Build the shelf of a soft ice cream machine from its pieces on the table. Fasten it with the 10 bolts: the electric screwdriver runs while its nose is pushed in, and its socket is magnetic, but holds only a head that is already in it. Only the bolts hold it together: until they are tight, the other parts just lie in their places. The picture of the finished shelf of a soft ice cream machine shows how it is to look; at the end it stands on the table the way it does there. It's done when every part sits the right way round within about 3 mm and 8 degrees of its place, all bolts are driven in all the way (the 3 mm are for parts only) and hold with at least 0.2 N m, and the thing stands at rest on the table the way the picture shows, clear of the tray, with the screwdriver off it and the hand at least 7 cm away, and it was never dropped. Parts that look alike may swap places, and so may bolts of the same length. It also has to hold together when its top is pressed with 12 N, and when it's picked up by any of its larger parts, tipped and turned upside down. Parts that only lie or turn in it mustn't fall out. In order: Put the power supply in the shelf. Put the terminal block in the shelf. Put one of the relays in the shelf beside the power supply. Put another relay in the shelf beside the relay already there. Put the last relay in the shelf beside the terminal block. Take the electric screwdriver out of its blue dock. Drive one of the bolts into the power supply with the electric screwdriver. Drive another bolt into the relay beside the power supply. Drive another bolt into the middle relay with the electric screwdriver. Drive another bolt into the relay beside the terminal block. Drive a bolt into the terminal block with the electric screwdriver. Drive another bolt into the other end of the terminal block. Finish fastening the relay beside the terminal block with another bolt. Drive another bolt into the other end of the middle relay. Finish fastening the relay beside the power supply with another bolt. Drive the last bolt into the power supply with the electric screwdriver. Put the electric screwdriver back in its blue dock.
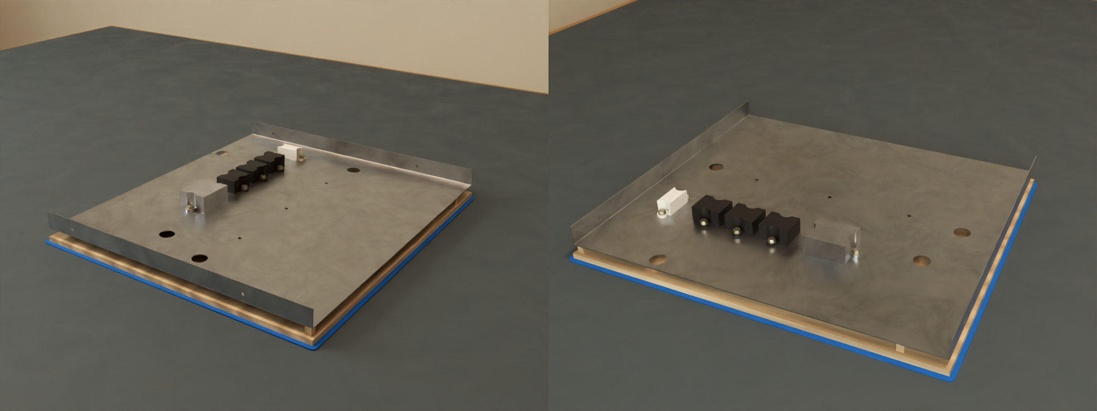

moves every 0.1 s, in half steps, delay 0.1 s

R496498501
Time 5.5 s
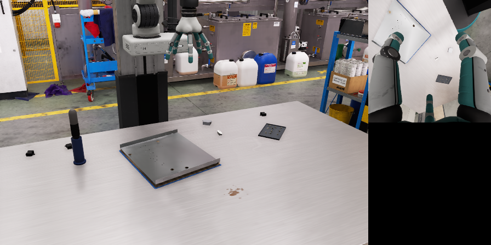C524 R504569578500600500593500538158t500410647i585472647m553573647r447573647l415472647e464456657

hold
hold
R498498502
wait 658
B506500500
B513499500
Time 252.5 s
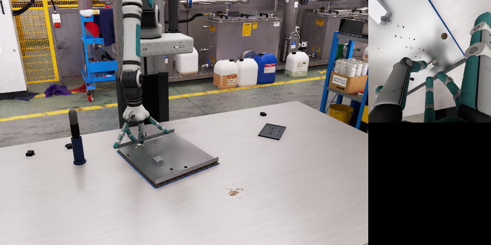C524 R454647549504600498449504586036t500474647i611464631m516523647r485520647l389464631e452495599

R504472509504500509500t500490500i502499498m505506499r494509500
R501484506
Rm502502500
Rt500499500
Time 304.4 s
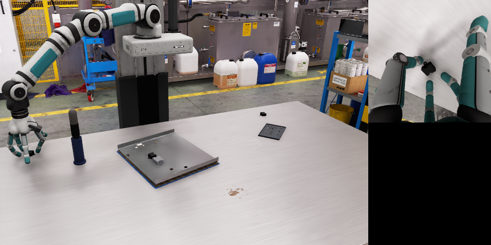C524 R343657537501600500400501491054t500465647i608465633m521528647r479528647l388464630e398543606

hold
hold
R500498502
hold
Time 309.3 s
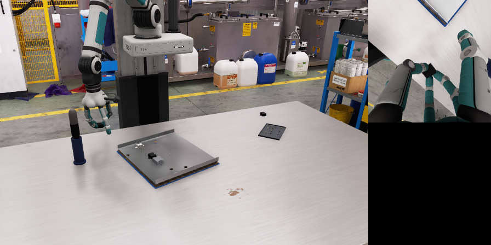C524 R414638561503600503406504465017t500483646i589471645m510513646r490513645l405469643e428489608

R602500492501486496500r502491496
R600500488501488496500
R600500480501486496500
R598504470499486496500
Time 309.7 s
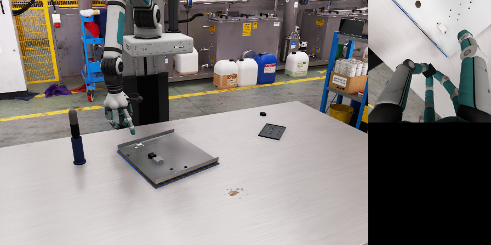C524 R436639558504600505410506456017t500483646i589471645m510513646r490513646l405469643e440488606

R593510463500486498500
R588514456502488498500
R582518447501488496500
R566526438499488496500
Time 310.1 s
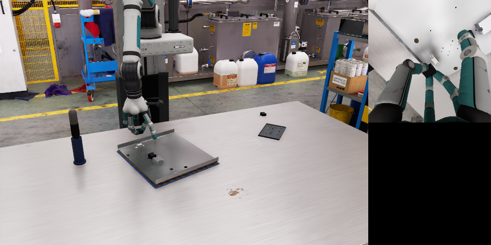C524 R458642548505600506416508447017t500483646i589471645m510513646r490513646l405469643e454494600

R544534429500492498500
R521538435500494498500
R505536450
R497528470
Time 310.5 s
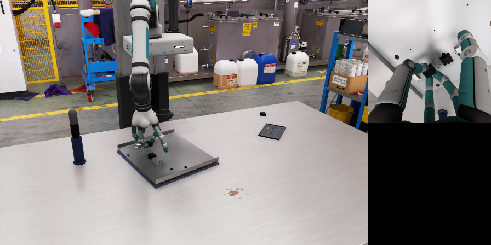C524 R464650534506600507419509442017t500483646i589471645m510513646r490513646l405469643e457508593

R498516486
R499506496
hold
R498500502
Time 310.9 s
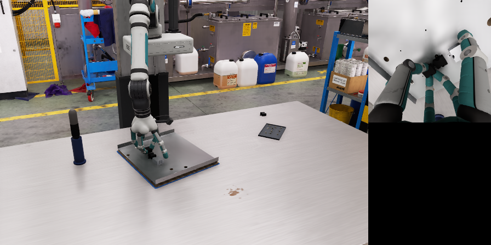C524 R464652532506600507419509443017t500483646i589471645m510513646r490513646l405469643e457511592

hold
hold
Rm499491496
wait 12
R498502502498500498500
R498504502
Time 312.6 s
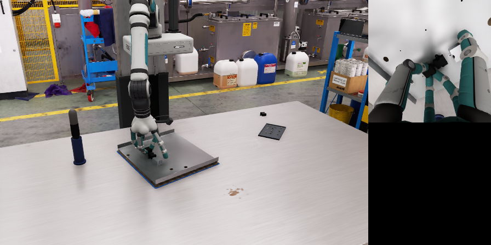C524 R464652532506600506419509442017t500483646i589471645m510513646r490513646l405469643e457511592

R499506504498502498500
R501508504
R500508502498502500500
R500504500498500500500
